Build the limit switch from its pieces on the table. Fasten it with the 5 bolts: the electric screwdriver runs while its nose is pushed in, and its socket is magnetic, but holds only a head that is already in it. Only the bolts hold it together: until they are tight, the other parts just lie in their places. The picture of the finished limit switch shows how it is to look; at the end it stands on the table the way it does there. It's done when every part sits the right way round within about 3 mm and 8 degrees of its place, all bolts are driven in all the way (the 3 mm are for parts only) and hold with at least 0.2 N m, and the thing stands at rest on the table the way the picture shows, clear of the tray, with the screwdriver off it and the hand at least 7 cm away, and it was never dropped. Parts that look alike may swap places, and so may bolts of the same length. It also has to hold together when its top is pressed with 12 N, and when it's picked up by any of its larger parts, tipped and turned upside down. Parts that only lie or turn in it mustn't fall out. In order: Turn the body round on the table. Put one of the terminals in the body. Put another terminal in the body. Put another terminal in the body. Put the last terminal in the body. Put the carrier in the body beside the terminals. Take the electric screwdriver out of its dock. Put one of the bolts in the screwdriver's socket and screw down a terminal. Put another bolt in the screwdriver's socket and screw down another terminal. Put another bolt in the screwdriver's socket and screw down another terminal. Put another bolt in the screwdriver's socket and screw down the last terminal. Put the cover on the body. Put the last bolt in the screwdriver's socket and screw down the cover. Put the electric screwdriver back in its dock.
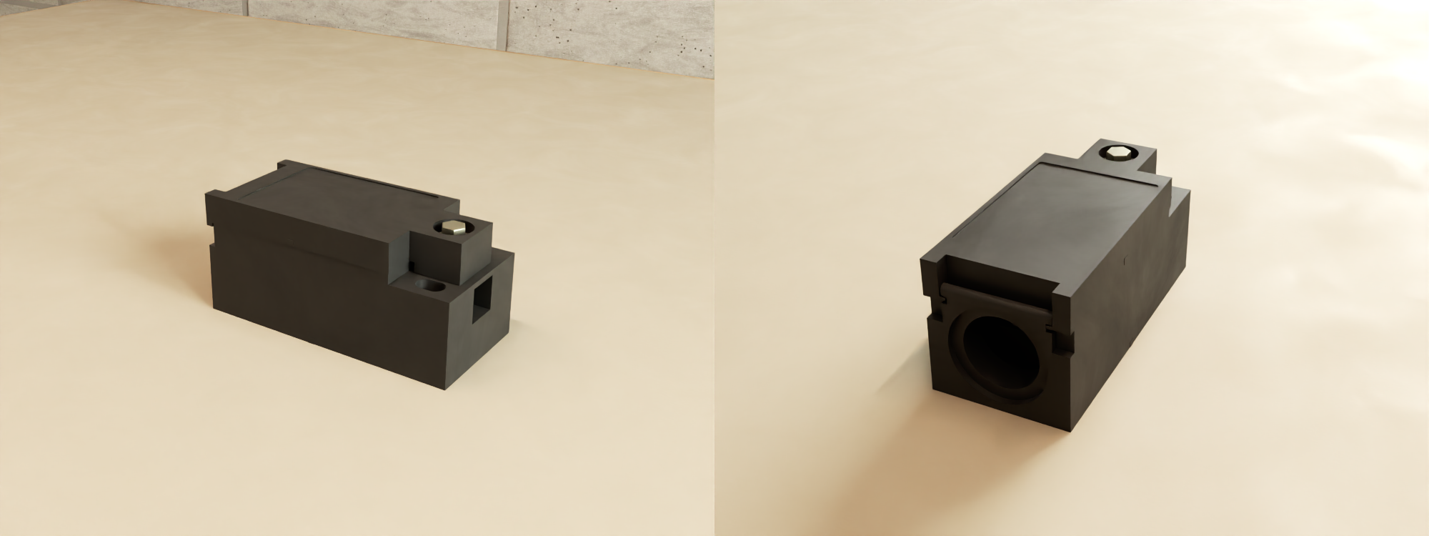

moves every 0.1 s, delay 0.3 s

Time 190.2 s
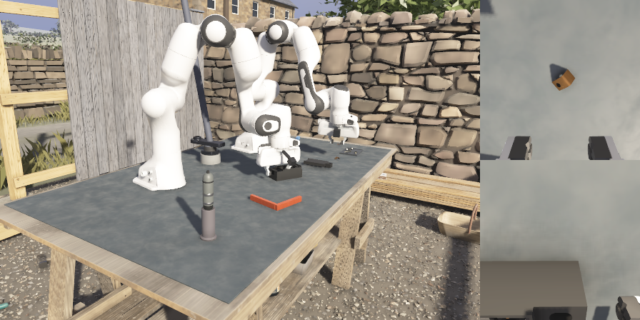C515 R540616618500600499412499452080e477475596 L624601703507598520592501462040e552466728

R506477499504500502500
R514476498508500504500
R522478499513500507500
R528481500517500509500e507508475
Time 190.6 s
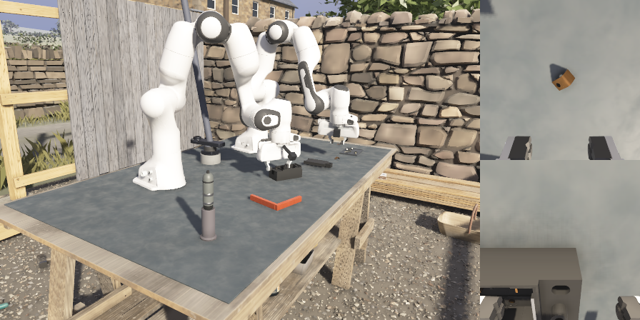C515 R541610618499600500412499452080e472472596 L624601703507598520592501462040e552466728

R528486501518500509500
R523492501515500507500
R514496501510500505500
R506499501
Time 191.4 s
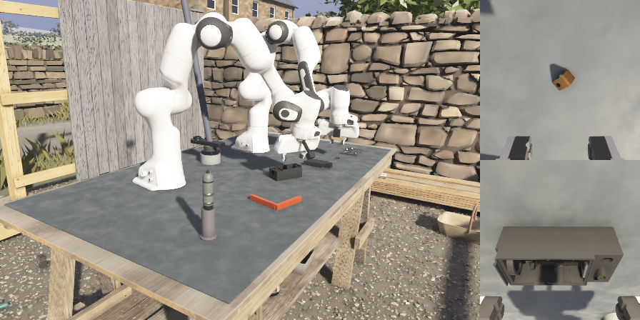C515 R555600618483594529413500451080e475475584 L624601703507598520592501462040e552466728

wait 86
L500500501500503500493
L501501502499506502500
L502503504498511503500
L503507505497518505493
L502509505496523506500
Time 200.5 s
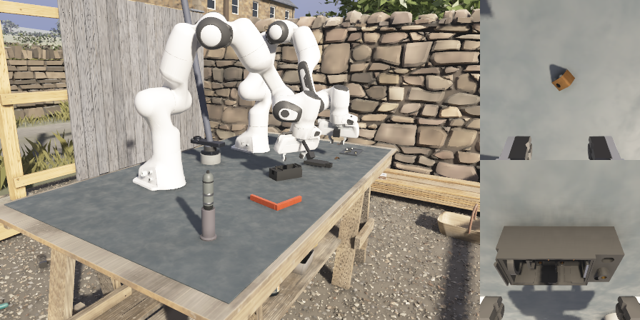C515 R555600618484594529412500452080e475475584 L624601703508598519591501459034e552466729

L502509506495525506500
L502509505495526505500
L502511503495527504500
L501512502495526504500
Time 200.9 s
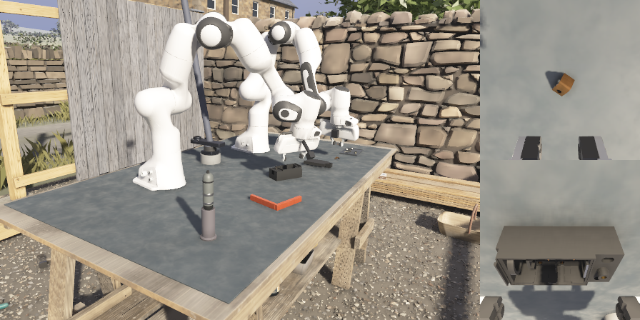C515 R555600618484594529412500452080e475475584 L625604705505599513577505436026e555467729

L501513502495524503500
L501511502495520502500
L500510501496514502500
L500506501498507501500
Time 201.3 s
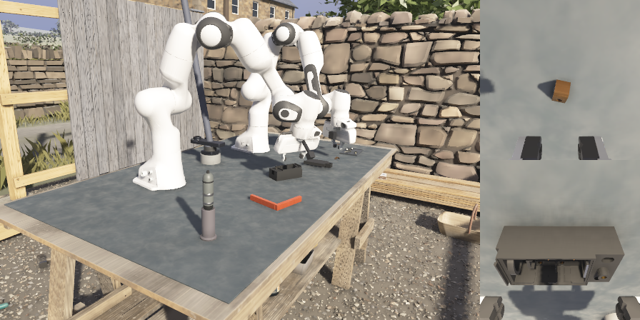C515 R555600618484594529412500452080e475475584 L626609706502600505547503412026e559468731

hold
L500500500500500500500
L500500500500500500500
hold
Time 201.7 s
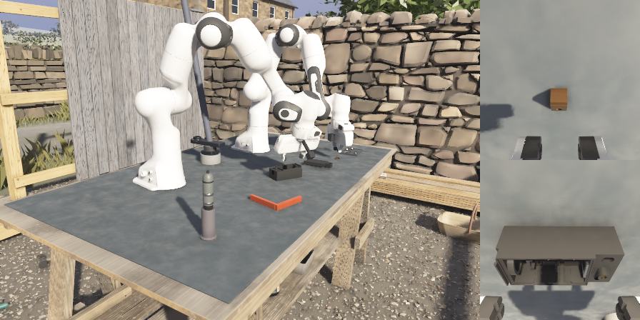C515 R555600618484594529412500452080e475475584 L626612706500600500530500405026e564470732

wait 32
L500502500
L501505500
L500509500
L500513501500500499500
L499515501
L499515501
L500511500
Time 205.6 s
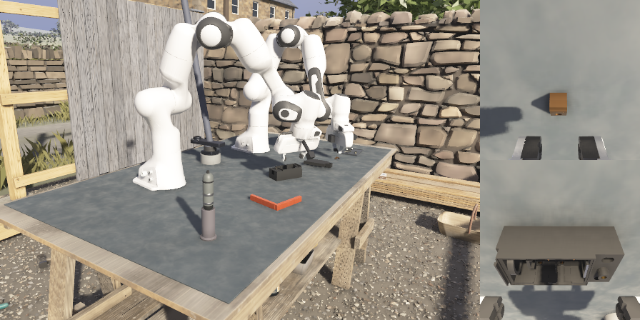C515 R555600618484594529412500452080e475475584 L626615706500600500530500405026e567472731

L500507501
L500504500
L500503500
L500503499
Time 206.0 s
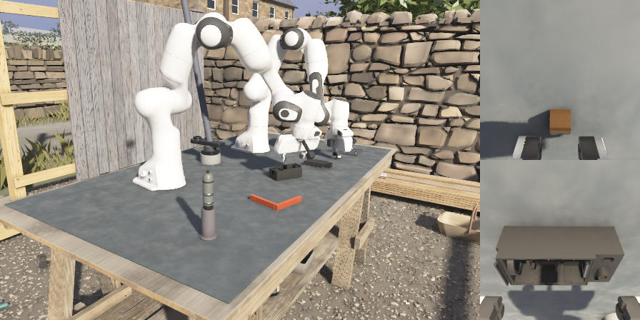C515 R555600618484594529412500452080e475475584 L626620707501600500530500405026e570475730

hold
hold
L500500500500500500495
hold
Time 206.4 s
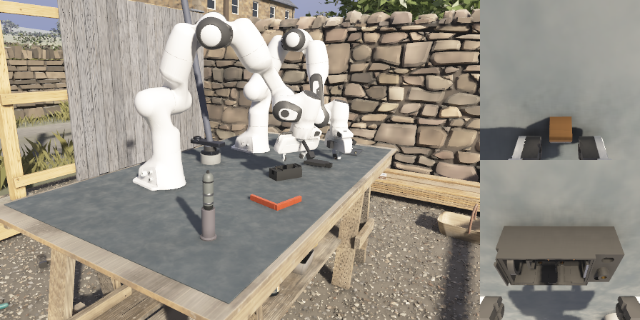C515 R555600618484594529412500452080e475475584 L626621707501600500530500405026e571476729

hold
L500500500500500500495
hold
L500500500500500500495
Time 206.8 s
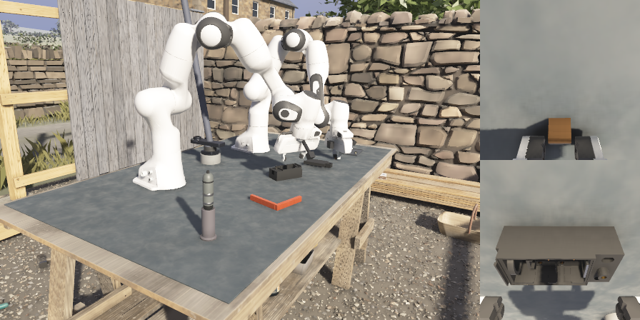C515 R555600618484594529412500452080e475475584 L626622707501600500530500405021e571476729

hold
hold
hold
L500500500500500500496
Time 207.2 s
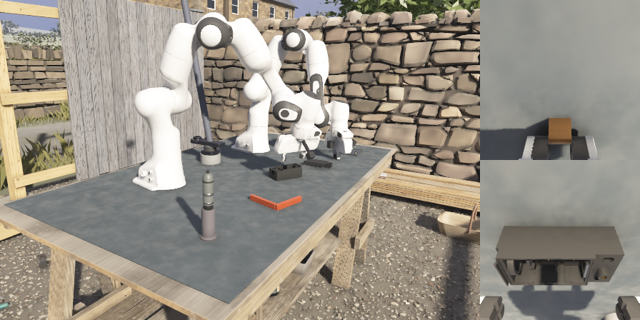C515 R555600618484594529412500452080e475475584 L626622707501600500530500405014e571476729

L500500500500500500505
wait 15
R500499499500501500495 L500499500
R498496499501503502500 L499495500
R495493498502506504500 L499490499
R491490497504510508505 L498481495500498500500
R488490496505514511505 L496472491499495501500
R487489497506516512505 L491465485497487501500
R486488498506517512505 L487464481495479502500
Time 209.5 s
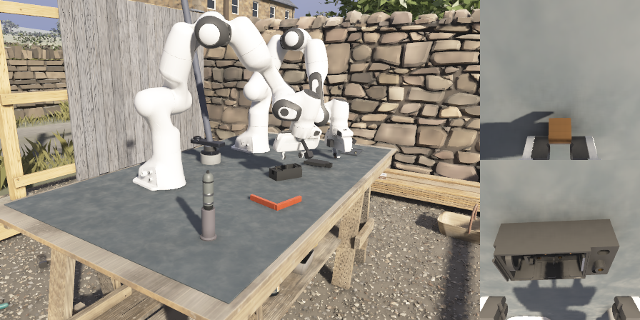C515 R554598617482593532410497457074e474475584 L626619706501600500530499405014e570475730

R487486499507517513505 L484468478494472504500
R488485499508517513505 L485473477493468505500
R490484499508516513505 L485478477493466506500
R490484499508516512505 L486480477493466507500
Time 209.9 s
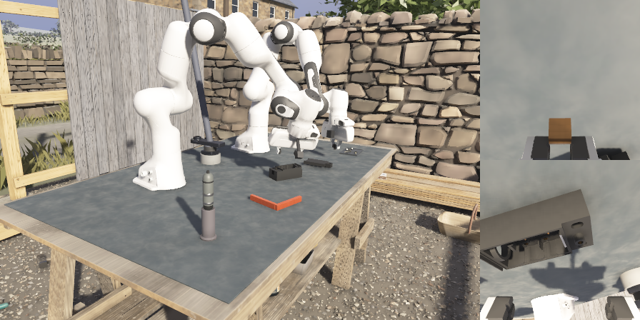C515 R547592616476585546403482482064e469472583 L621604699500600494557495418014e555466734

R492483500509517512505 L485481476493466508500
R494483501509517512505 L484482475493466509500
R495482501510516513505 L485483475493466510500
R496482500510516512505 L486483475493467511500
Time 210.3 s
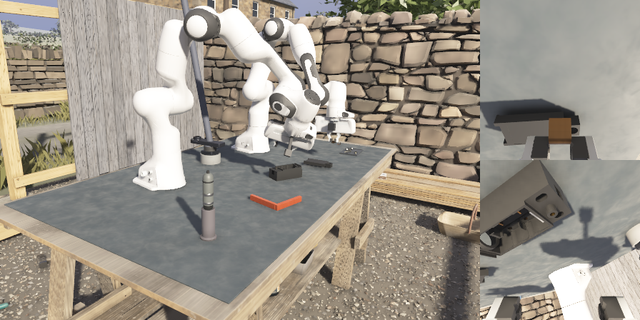C515 R544587616474576559405468500054e466470582 L615596690497599484587495451014e549463736

R498483499510517512505 L485484475494467511500
R500484500511516511505 L483486475494467512500
R502486500511516511505 L481488475494468514500
R504488500511516510505 L482488476495468515500
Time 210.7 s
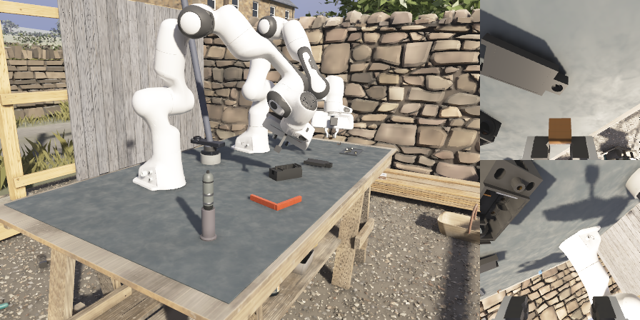C515 R541579616479563575415451517044e463468582 L609589680494596472600506499014e542461737

R506489500512515510505 L483488474495469515500
R507490498512515509505 L484488472495469516500
R509491497512514509505 L483489473495469517500
R510492497512514508505 L483488474495470518500
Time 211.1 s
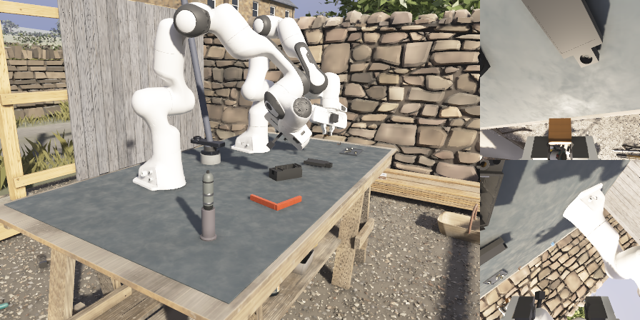C515 R543573616490546588431433527034e461468580 L601583668491591460583529548014e536460738

R512494495512514507505 L484488475495471519500
R513495494512514507505 L485488473496471520500
R514495493512513507505 L485488472496471521500
R515495493512513506505 L484489472496472521500
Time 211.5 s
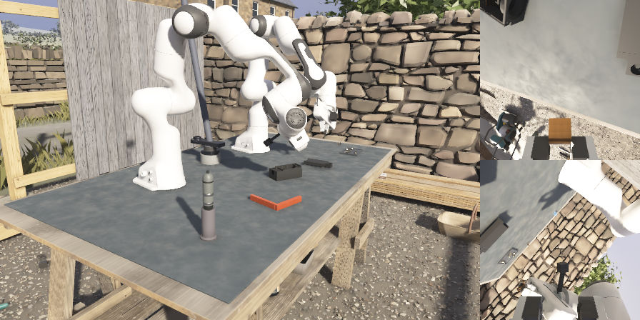C515 R546570615502532595443422527024e461469578 L595579659489586451549548573014e534460738

R515496493512513505505e502507486 L483490472496473522500
R515497493512513505507 L483491473497473523500
R516497491512513504500 L483491474497474524500
R516496492512512504500 L483491474497475524500
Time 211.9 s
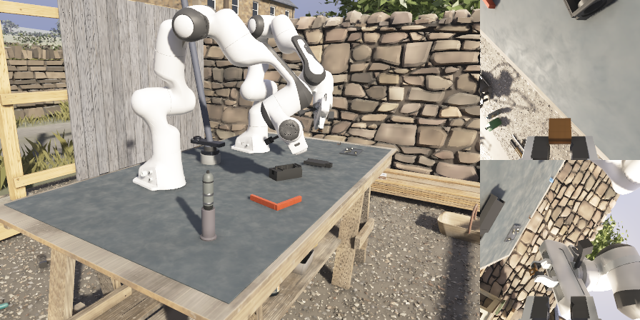C515 R552568612518516597456413523014e462471574 L588574647487580441499560580014e533460737

R516497491512511503500 L483493473497475525500
R516498493511510502500 L482494471497477525500
R515502498509508502500 L482495470498480523500
R513504504506506501500 L482496469498484519500
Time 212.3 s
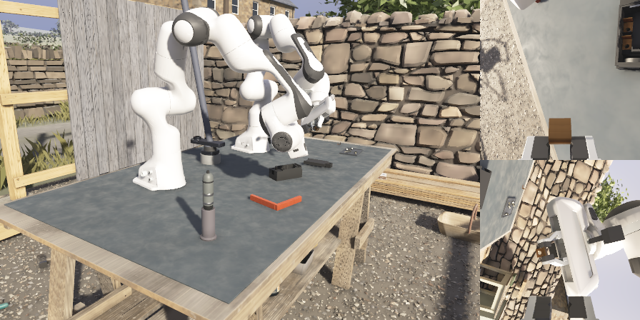C515 R559567609534502594466407514012e464474568 L581570636485572432449553568014e532460735

R509505508 L485498475498489513500
R506503508 L490499483499494507500
R502502506 L496500492499498503500
hold
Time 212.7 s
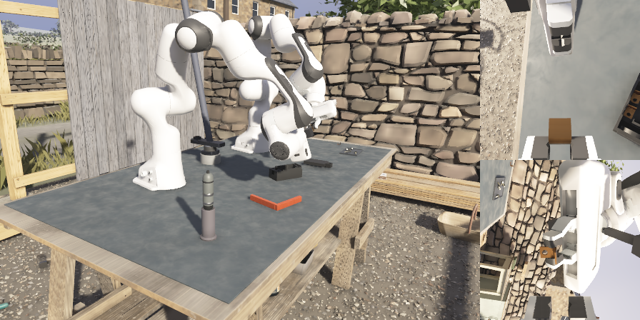C515 R564568609544492590468405507012e467478564 L574569623483565426419534548014e534461731

R500500500
hold
hold
hold
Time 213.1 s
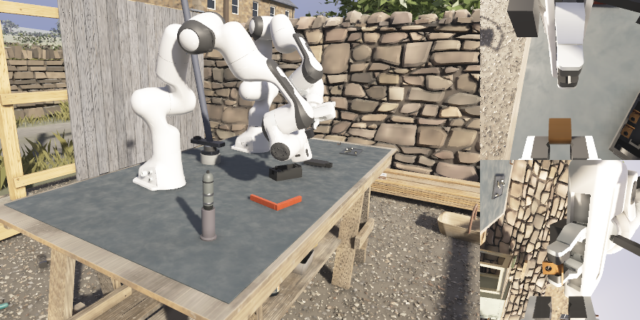C515 R565569611544492590468405507012e468479564 L572569620483563425416530544014e535462728

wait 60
R501500501
R502499504
R503498508501500500500
R506497512502500501500
R507497513
R507498513
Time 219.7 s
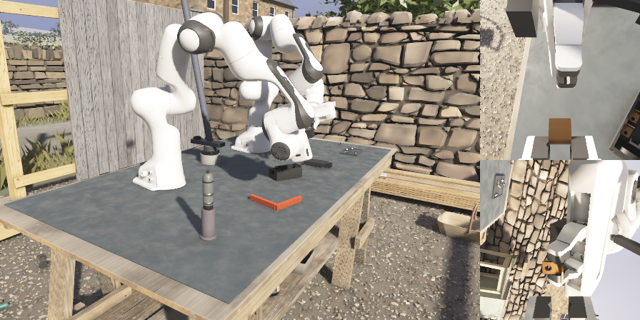C515 R566568611544492589468405507012e468479564 L572569620483563425416531545014e535462728

R506499511
R504499508
R503499505
R502499503
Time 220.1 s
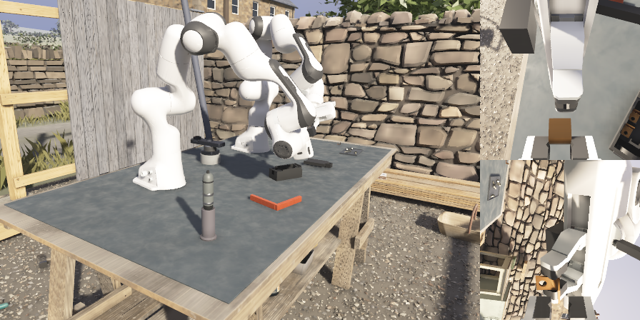C515 R568567616544491589469405505012e470479565 L572569620483563425416531545014e535462728

hold
hold
R500500500500500500496
hold
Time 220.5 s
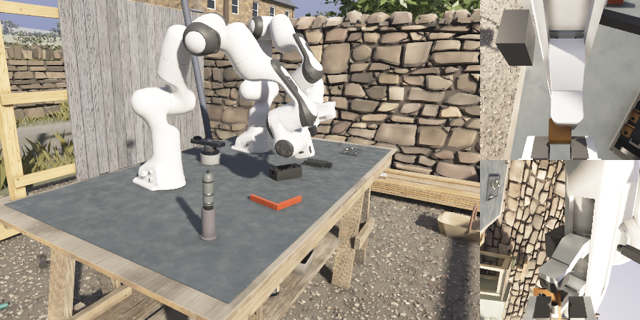C515 R570567619544491589469405505012e471479566 L572569620483563425416531545014e535462728

R500500500500500500496
R500500500500500500497
hold
hold
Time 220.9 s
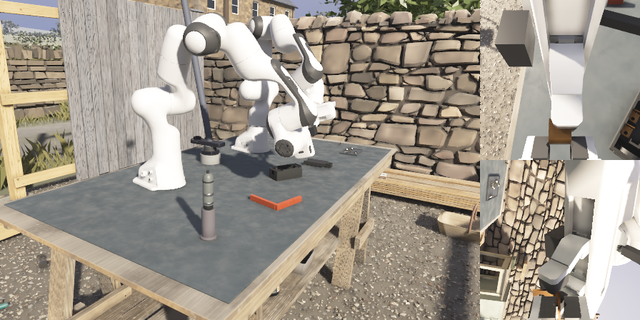C515 R570567619544491589469405505005e471479566 L572569620483563425416531545014e535462728

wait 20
L500500500500500500514
L500500499500500500512
L500499499
R500500501 L501498501
L502496503
L503494508
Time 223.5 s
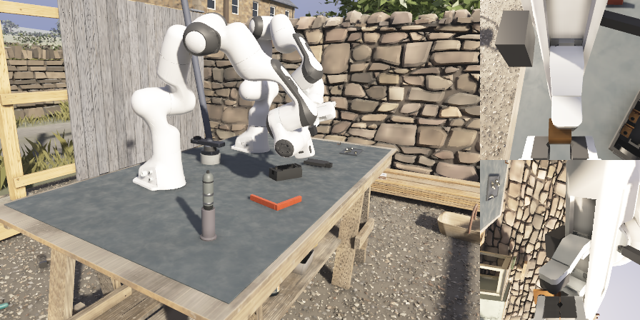C515 R570567619544491589469405506000e471479566 L572569620483564425416530545023e535462728

L504491514
R497502499499500499500 L507489523
R494505497496500498500 L510489530
R489511496490499496500 L515490539
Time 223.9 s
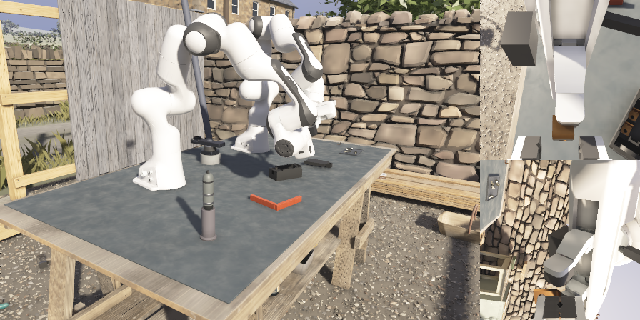C515 R570567619544491589469405505000e471479566 L573567622483564425416530545026e534461730

R485515498482497492500 L518492545
R485518502475495489500 L521496549501502498500
R488517505471493486500 L522501550502505495500
R490516508468490485500 L523505550504508492500
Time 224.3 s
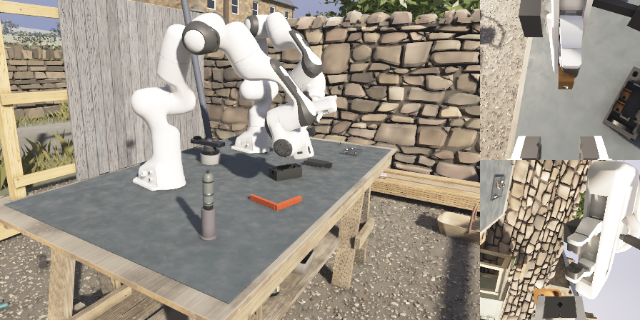C515 R568569618543495590466407511000e470478567 L577563634483563425416531544026e528459739

R491515508468488486500 L523506548505511489500e495500516
R492515509469485486500 L523506547506514486500
R492516509469483487500 L522506547507516485514
R492515509470481487500 L522508548508517484500
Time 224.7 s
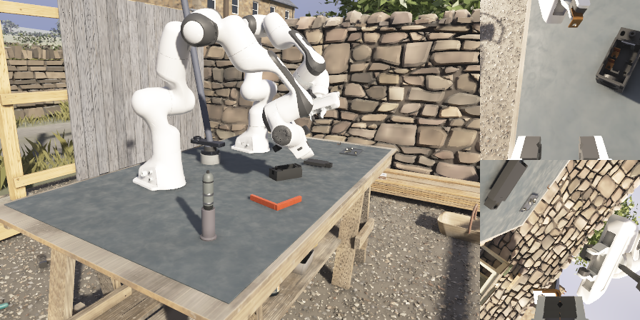C515 R562576620536523590447426540000e467473575 L586563654483566427421535550026e522458748

R491515509471480488500 L524510548508517485500
R492517509472478490500 L525511547508518486500
R493517509473476491500 L525510546508518486500
R494517508475474492500 L524510546508519487500
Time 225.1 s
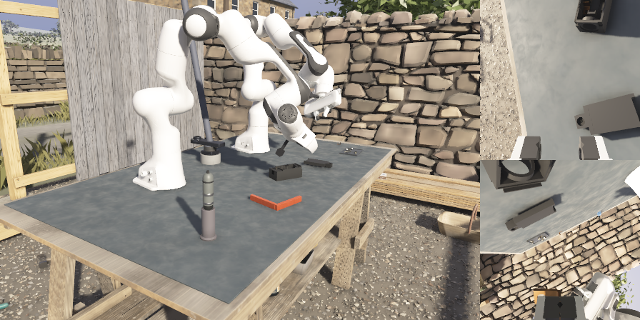C515 R559582623524555580424460550000e465469584 L595565674483576437443544569033e520458753

R495517508476473494500 L524510547508519488500
R495517508477472496500 L525511548508520489500
R495517507477471497500 L526511547508520489500
R494517507478470499500 L527511546508520490500
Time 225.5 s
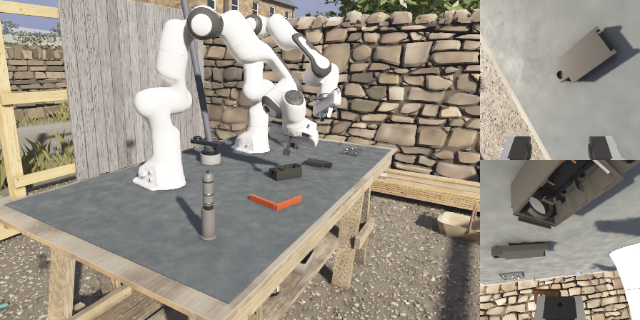C515 R556590627507581558404490526000e467469591 L606570696484586452476544586040e523458753

R494518507480469501500 L527511545508521491500
R494520506482471503500 L527512545508521491500
R494523505485474504500 L525513546508521492500
R495521504489481503500 L525514546509521493500
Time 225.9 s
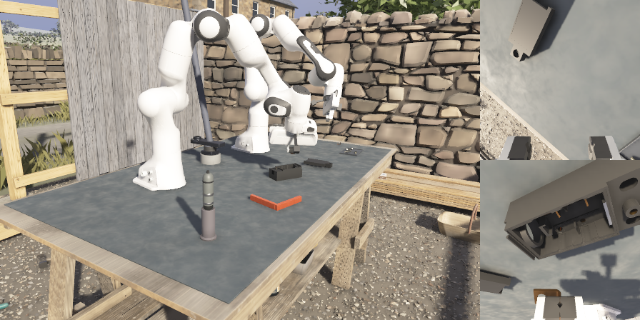C515 R554596630492595529401496485000e472472596 L616574715485593465509536593040e529458752

R496518502493489502500 L526514546509522494500
R498511501496495501500 L526514546509522495500
L526513547509522495500
L526514546509522496500
